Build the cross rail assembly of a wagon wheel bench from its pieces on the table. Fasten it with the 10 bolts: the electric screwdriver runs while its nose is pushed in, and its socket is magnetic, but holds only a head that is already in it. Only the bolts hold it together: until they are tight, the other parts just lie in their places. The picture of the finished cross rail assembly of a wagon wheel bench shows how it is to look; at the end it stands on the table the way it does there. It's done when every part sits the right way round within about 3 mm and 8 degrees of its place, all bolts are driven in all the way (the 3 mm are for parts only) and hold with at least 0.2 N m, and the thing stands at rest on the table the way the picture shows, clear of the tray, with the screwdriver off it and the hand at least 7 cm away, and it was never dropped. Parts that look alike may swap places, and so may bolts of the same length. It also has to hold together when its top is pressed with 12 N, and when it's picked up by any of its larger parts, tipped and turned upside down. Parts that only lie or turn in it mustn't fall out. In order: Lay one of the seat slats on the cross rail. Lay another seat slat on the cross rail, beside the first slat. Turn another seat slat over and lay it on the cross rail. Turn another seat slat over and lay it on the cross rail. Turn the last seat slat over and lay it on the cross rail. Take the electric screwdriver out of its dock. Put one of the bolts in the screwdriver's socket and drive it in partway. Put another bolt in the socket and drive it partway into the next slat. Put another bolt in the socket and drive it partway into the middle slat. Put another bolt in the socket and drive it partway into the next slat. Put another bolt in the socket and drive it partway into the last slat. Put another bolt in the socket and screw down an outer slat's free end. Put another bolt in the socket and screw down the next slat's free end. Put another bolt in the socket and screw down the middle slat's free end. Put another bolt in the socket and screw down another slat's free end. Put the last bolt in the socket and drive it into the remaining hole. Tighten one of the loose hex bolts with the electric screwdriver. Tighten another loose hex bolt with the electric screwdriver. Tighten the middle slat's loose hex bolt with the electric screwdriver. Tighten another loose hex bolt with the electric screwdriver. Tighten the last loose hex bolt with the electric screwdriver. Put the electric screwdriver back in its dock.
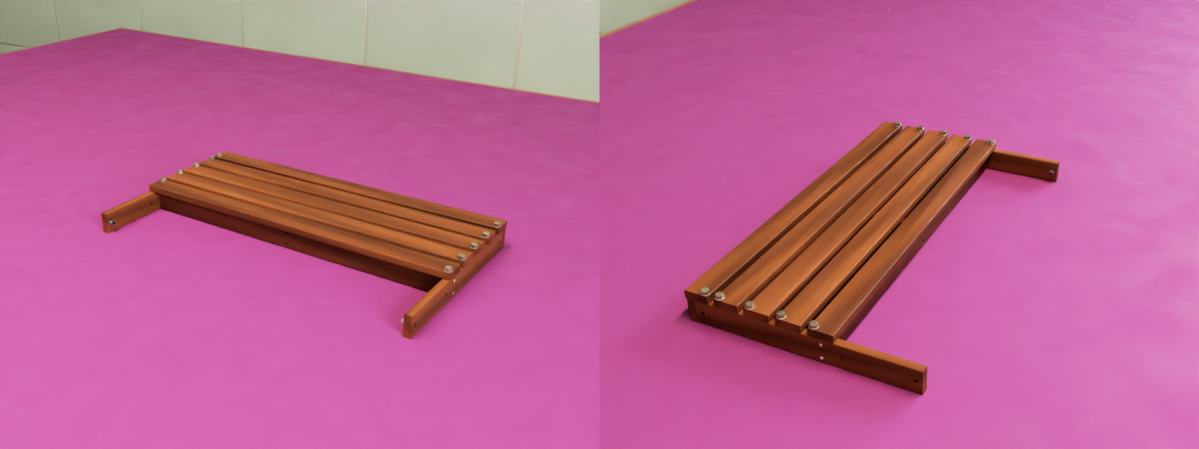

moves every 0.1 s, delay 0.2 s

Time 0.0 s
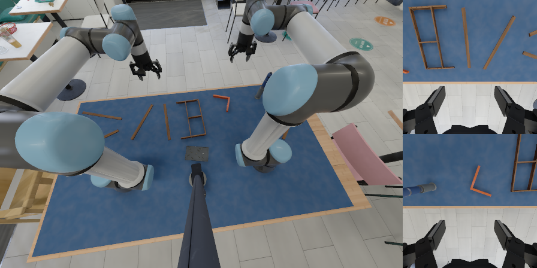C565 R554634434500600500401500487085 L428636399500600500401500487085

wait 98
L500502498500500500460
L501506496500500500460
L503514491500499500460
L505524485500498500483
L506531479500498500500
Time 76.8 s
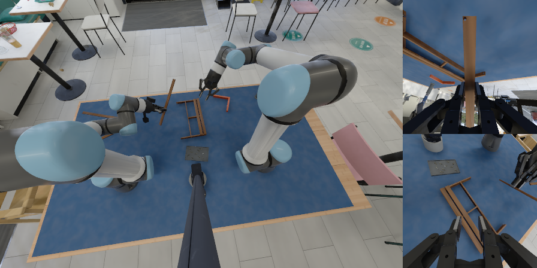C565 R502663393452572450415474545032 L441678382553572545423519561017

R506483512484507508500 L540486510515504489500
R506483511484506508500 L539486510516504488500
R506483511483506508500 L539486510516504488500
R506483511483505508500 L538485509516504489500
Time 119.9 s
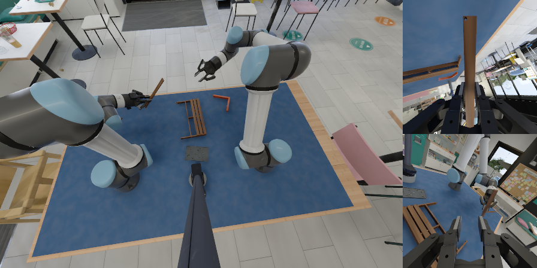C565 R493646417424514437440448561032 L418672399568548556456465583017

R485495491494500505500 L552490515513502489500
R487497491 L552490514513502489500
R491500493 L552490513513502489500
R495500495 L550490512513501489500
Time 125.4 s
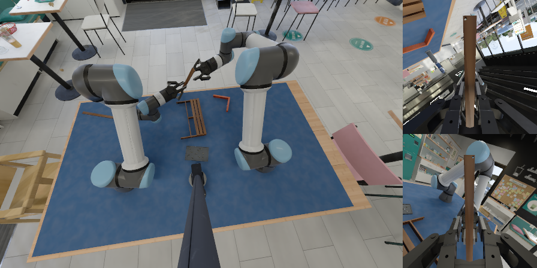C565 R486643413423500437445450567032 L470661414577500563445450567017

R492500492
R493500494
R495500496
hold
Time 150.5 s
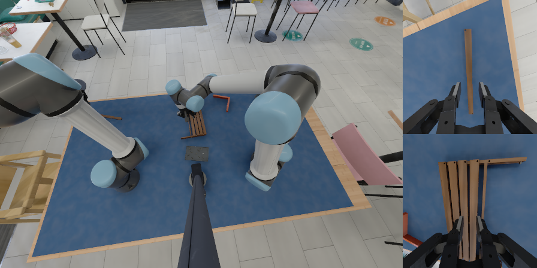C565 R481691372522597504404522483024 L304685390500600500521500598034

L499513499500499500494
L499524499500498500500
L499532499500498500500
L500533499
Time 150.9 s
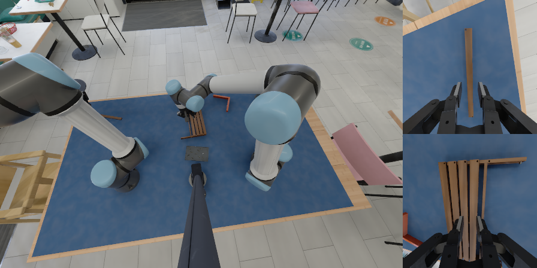C565 R481691372522597504404522483024 L304690390500600500520500598031

L500528500500499501500
L500520500
L500513499
L499505500
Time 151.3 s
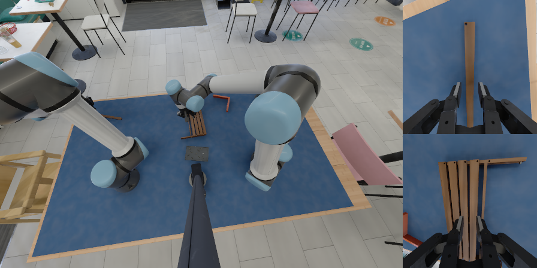C565 R481691372522597504404522483024 L304703390500600500518500598032

hold
hold
hold
hold
hold
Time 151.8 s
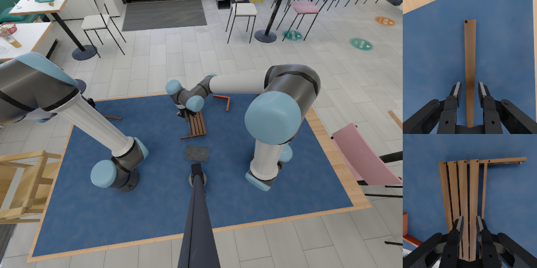C565 R481691372522597504404522483024 L304704390500600500518500598032

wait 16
L500501500
L500504500
L500508500
L500509500
L500507500
hold
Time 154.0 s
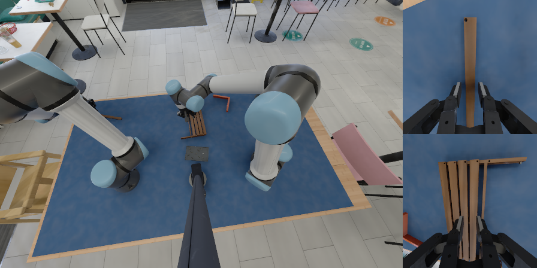C565 R481691372522597504404522483024 L304707390500600500518500598032

L500501500
L500500500500500500476
hold
hold
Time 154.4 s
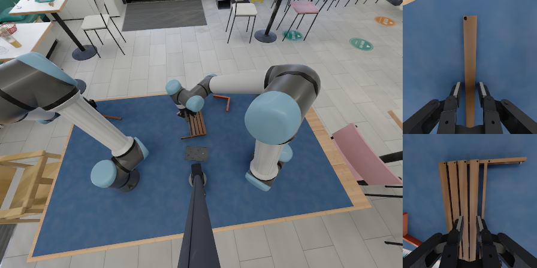C565 R481691372522597504404522483024 L304708390500600500518500598032

hold
hold
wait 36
R500500500499500500508
R501498502499501501500 L500496500
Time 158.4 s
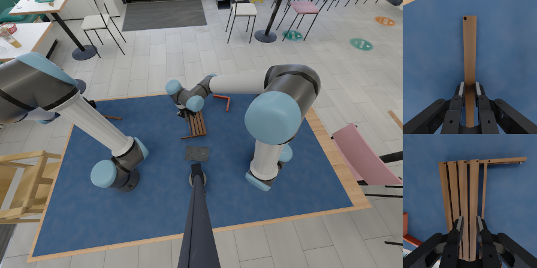C565 R481691372522597504404522483024 L304708390500600500518500598017

R501496504498501503500 L500489500
R501493507495502506500 L502482500
R503489511493504509500 L506479501501500498500
R504486514491506511500 L513479502502499497500
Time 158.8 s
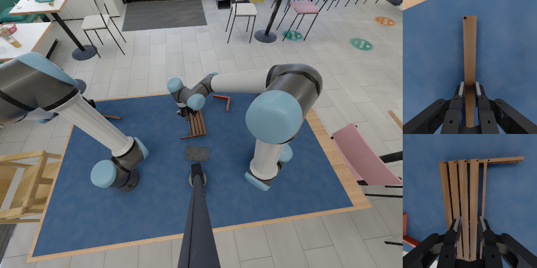C565 R481690374518598500403517484032 L304703390500600500518500598017

R505484516489506513500 L521479503504498495500
R505485516488506513500 L533483505505498493500
R505484517488506513500 L545487508507498490500
R505484517488506513500 L552489508509497488500
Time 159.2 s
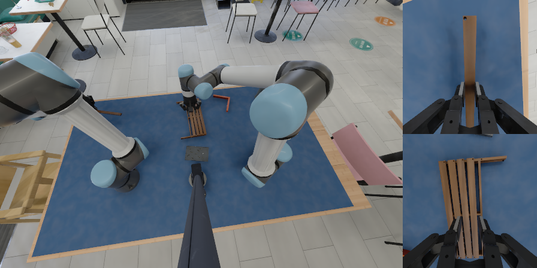C565 R483683381499599484400498492032 L313695391506600506516493598017

R505484517488506513500 L553489507509497487500
R505484517488506513500 L553489508509497487500
R505483516487506513500 L552490508509497487500
R505483517487506513500 L553489508509497487500
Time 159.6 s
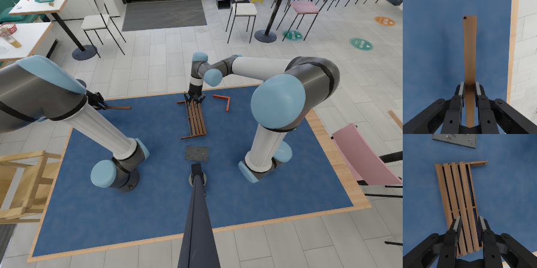C565 R485676388478592468403478503032 L336690395522596519509479597017

R505483517487506512500 L554488507508497487500
R505484517486505512500 L554488507508497487500
R505484517486505512500 L553489508509498487500
R505484517486505512500 L554490508509498486500
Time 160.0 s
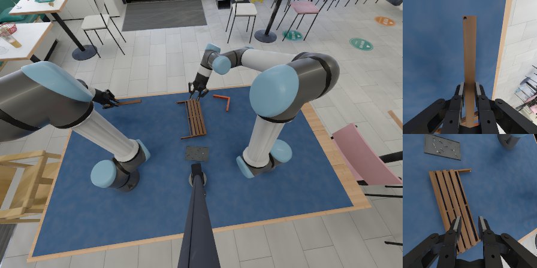C565 R487668395459579455409462517032 L359685398537587531500466594017

R504483517486505512500 L554490508508497486500
R505483517486504511500 L554489508508498486500
R505482517486504512500 L553489508508498486500
R505483517485504512500 L552489508508498486500
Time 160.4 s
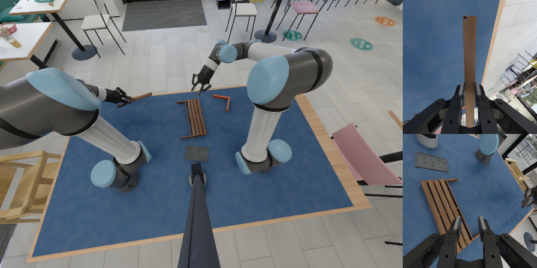C565 R489661403443560444418452532032 L383680402552574543489457589017

R505484517484503512500 L554489508508498486500
R505484517485503512500 L554489508508498486500
R505483517485503511500 L554489508509498486500
R504483516485502511500 L552489507509499486500
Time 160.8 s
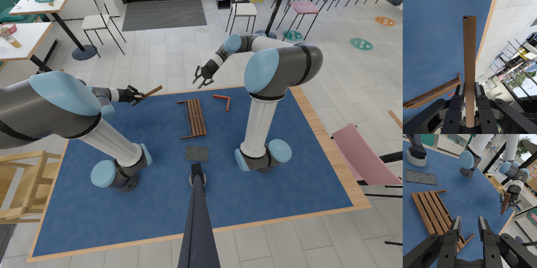C565 R491653410430537438430447548032 L406675405562559552477451584017

R503484515485502512500 L552488507508499485500
R500485511485502511500 L554488508508499485500
R496487506487501509500 L554488507508499485500
R491491500490501508500 L555489506509500484500
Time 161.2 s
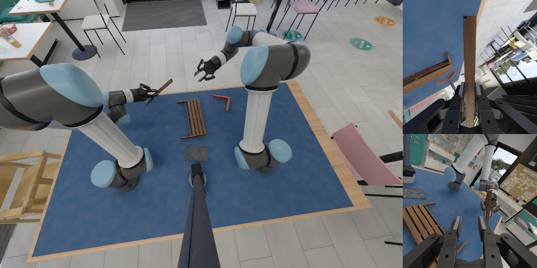C565 R492646417424513437440448561032 L429670409570541559465447578017

R486495493493500506500 L554489506509500484500
R486497490 L553489506508500485500
R489499490 L550489506508500485500
R494500494499500501500 L544491505507500487500
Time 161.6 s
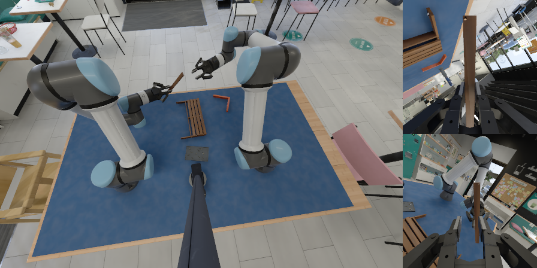C565 R488643415422501437445450567032 L452665411575519563454448572017

L536493504506500489500
L525496503504500492500
L516498502503500495500
L508499501
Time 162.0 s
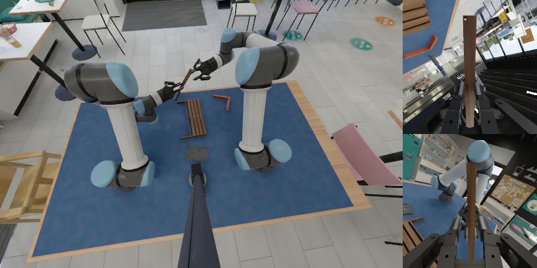C565 R486643414422500437445450567032 L468661413577503564446450568017

L503499501501500499500
hold
hold
hold
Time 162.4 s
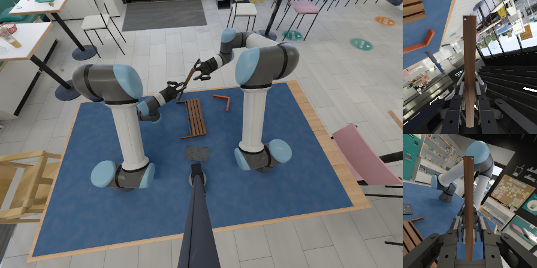C565 R486643414422500437445450567032 L470661414577500564445450567017

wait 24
R499500499
R496500497
R493500494
R492500492
R491500492
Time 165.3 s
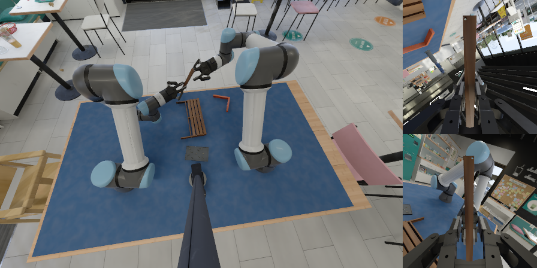C565 R485643413423500437445450567032 L470661414577500564445450567017

R492501493
R495501495500500499500
R498500498
R499500499
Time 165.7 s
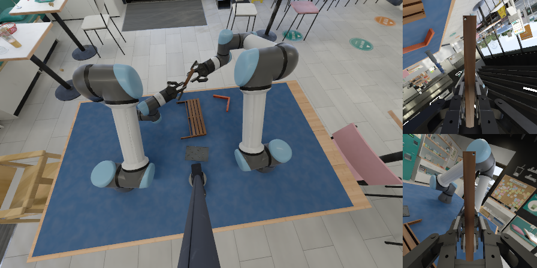C565 R482643410423500437445450567032 L470661414577500564445450567017

hold
R500500500500500500476
hold
hold
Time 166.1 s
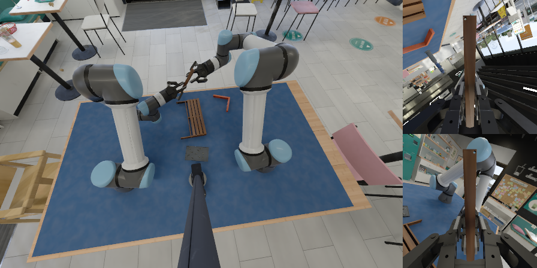C565 R481643409423500437445451567032 L470661414577500564445450567017

hold
hold
L500500500
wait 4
L500500500500500500516
hold
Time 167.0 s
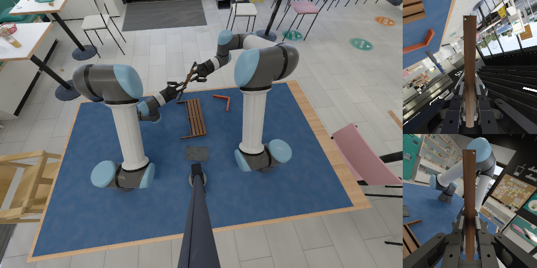C565 R481643409423500437445451567017 L470661414577500564445450567017

hold
hold
hold
L497500497
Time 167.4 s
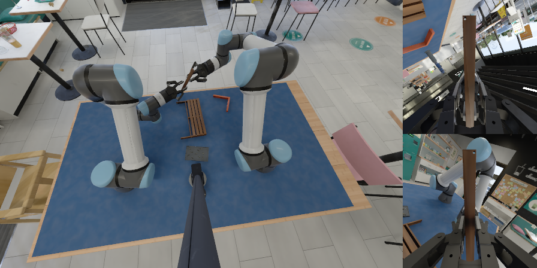C565 R481643409423500437445451567017 L470661414577500564445450567034

L492500493
L486500489
L482500486
L484500487
L489499491
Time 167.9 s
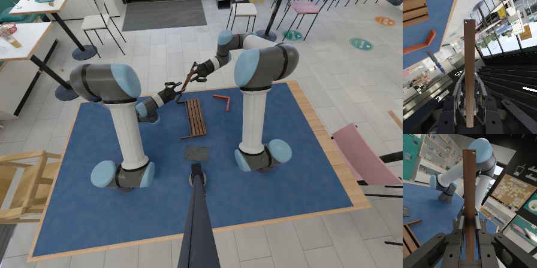C565 R481643409423500437445451567017 L465661410577500564445450567034

L495499496
hold
hold
hold
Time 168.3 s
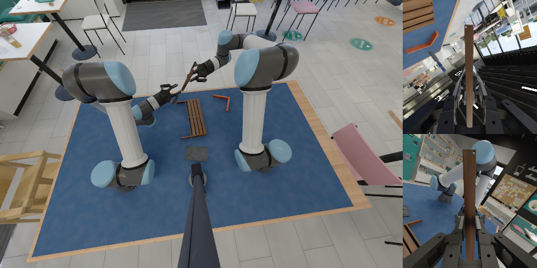C565 R481643409423500437445451567017 L461661407577500564445450567034

hold
L499500500
hold
L500500500
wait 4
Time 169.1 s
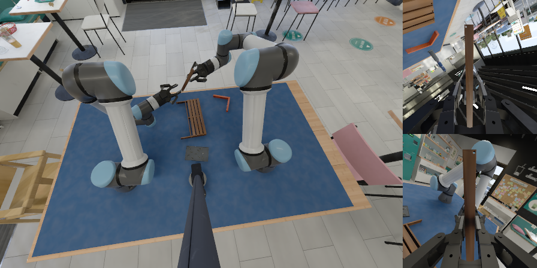C565 R481643409423500437445451567017 L461661407577500564445450567034

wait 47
R499501499 L500501498499500500476
R499503498502500498500 L501501495497500501500
R499506495506499496500 L502502489494500502500
R498509491510498493500 L502503482489500502500
R497513488512498490500 L503504476486499503500
R497515487514498489500 L504505471484498504500
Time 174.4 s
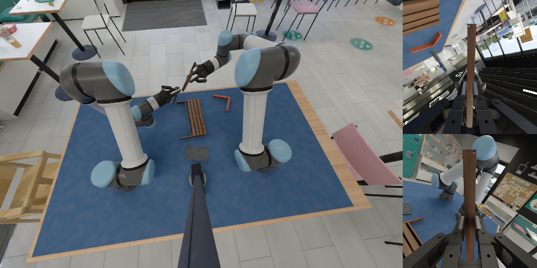C565 R481645408424506436442449564017 L462662403577505564445454570009

R497515487515498488500 L505506469482498504500
R497515486516497488500 L505506469481498504500
R497515486516497488500 L504506470482497505500
R497516486516497488500 L504505469482496505500
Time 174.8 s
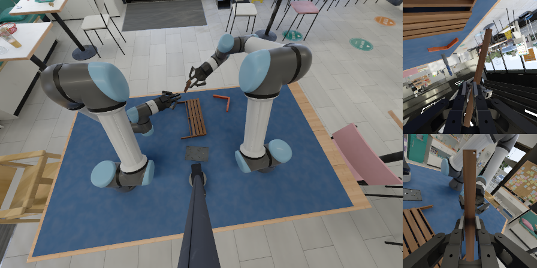C565 R479652402429530436432448551017 L464664391575524562445470578009

R498516486515497488500 L504506470482495505500
R498516486515497488500 L505507469482495505500
R498516487515496488500 L505508469483495506500
R498516486515496488500 L506507469483494506500
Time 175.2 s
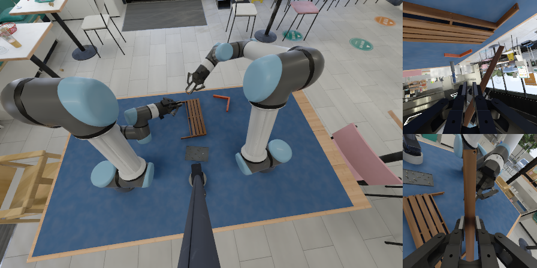C565 R478659396440555441420451535017 L465667378569544557442488580009

R498515486515495488500 L506507470483493506500
R498515486514495488500 L507508471483493506500
R498516486514495487500 L507508471484493506500
R498516487513495487500 L507508471484492507500
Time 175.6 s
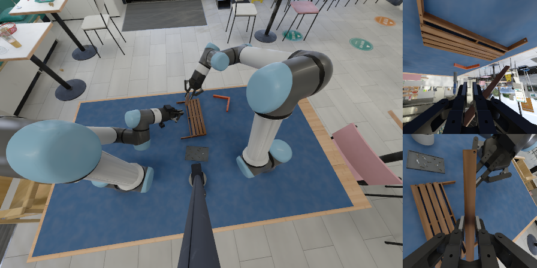C565 R477666390456575452411460519017 L468670364561562550435503576009

R498514487513494488500 L507509471485492507500
R498515487513494488500 L508510471485491507500
R498515487513494487500 L509511473485491507500
R498515487513494487500 L510512474486491507500
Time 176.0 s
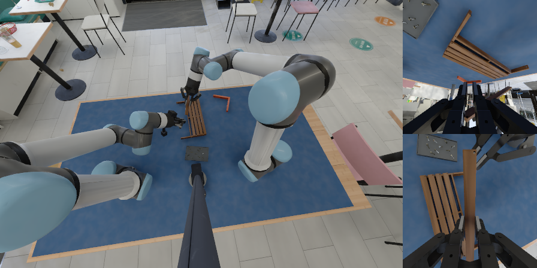C565 R476673384474590465403475505017 L471674352549577541425513565009

R498515487512494487500 L511513475486491507500
R498515487512494487500 L512514476487490508500
R498516487512494487500 L512514478487490508500
R498518488511494487500 L513515480487490508500
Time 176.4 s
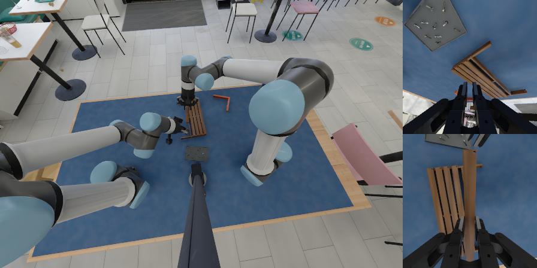C565 R476679379495598481400494494017 L476680340535589529415517551009

R498521489510494488500 L514516483488489508500
R498522490509495489500 L515518485489489509500
R499523492507496492500 L516518488489489509500
R499523494504497494500 L516519491489489509500
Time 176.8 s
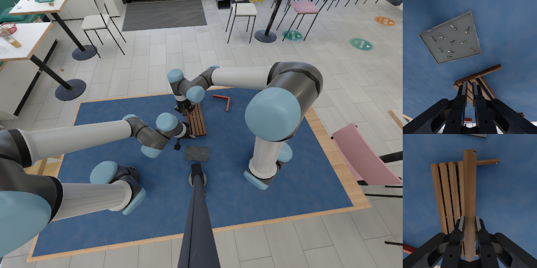C565 R475688374515599497402514485017 L482687332519597517406513533009

R499521496502499497500 L516518494491491508500
R500516498 L514515497493493506500
R500509500 L510511499495494504500
R500505500500500500500 L507508500496496503500
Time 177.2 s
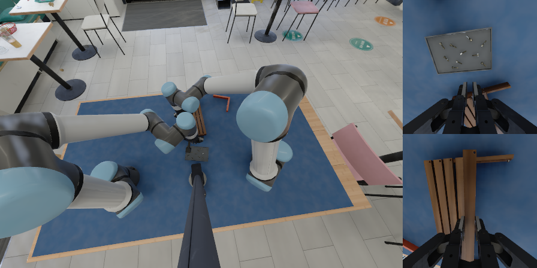C565 R474697372522597503404523483017 L489695328504600505402504517009

L504504501498498502500
L502502500
hold
hold
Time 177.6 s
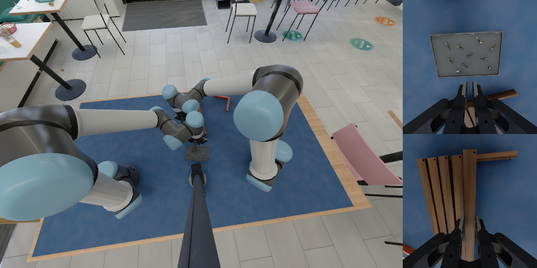C565 R475699372522597503404523483017 L491698328500600500401500512009

hold
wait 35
R500501500
R500502500500499500500
hold
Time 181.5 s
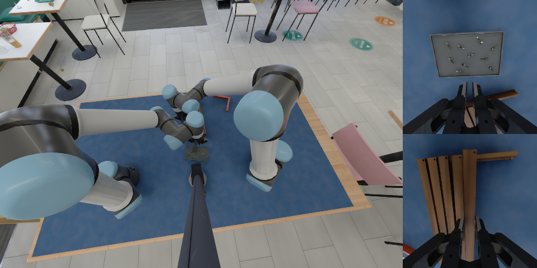C565 R474699372522597503404522483017 L491698328500600500401500512009

L500500501
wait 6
R500501499
R500503499
hold
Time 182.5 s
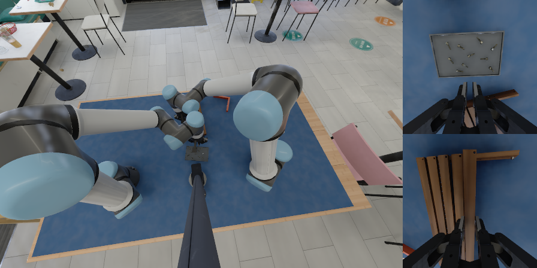C565 R474699372522597504404522483017 L491698328500600500401500512009

R501502499
hold
hold
hold
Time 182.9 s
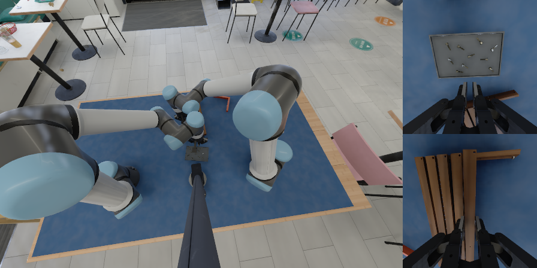C565 R475700372522597504404522483017 L491698328500600500401500512009

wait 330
L500499501
L501500499500498500500
L503500495500495500500
L506502488500491500500
L509504481500487500500
L511505477500485500500
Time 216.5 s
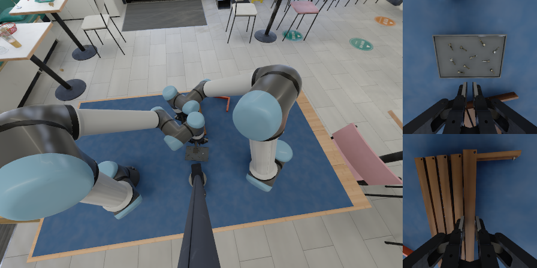C565 R475700372522597504404522483017 L493699326500600500400500504009

L511505476500484500500
L510506479500486500500
L508506483499489499500
L505506489499493499500
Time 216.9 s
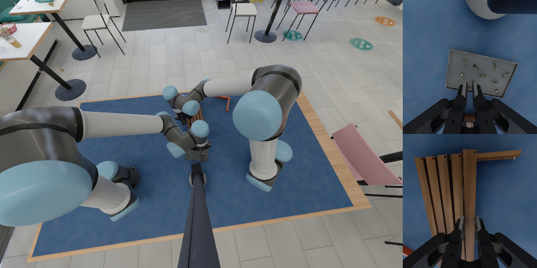C565 R475700372522597503404522483017 L497701316499600501402499481009

L503506494500496500500
L501505497
hold
hold
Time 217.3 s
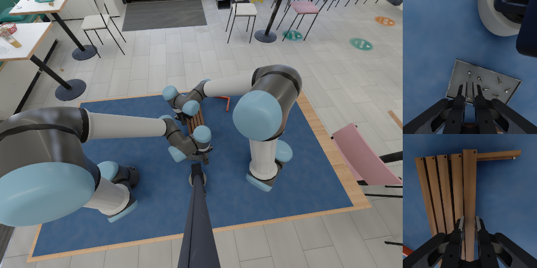C565 R475700372522597503404522483017 L499703313499600500403500474009

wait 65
R500501500
R500502500
R500503499
R501503499
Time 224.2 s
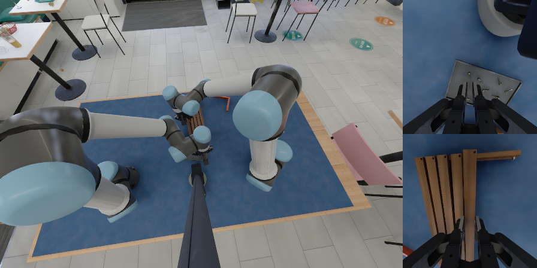C565 R475701372522597503404522483017 L499703313500600500403500474009

R501503499
R500503500
R500504500
R500504500
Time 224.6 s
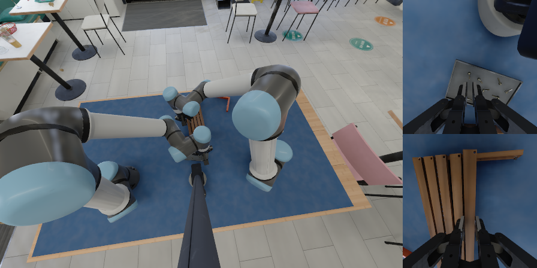C565 R475702371522597503404522483017 L499703313500600500403500474009

hold
R500500500500500500500
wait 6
R500500500499500500515
R500500499499500500506
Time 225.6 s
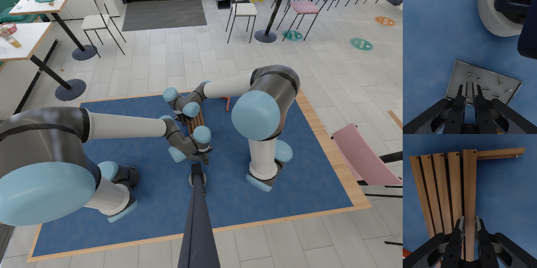C565 R475703371522597504404522483017 L499703313500600500403500474009

hold
R500500500
R500499500
R500494500
